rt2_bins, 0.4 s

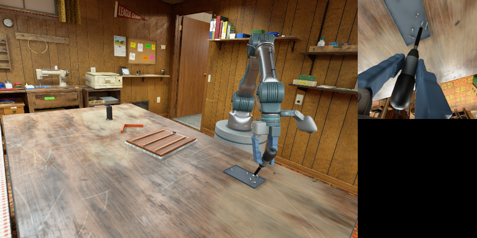R 486 411 880, 4 19 -98, -78 62 9, 30. Base. Camera 1193 682 1213, -64 -71 -28, -75 66 7

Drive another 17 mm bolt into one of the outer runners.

0 127 127 126 128 128 128 194 128 128 128
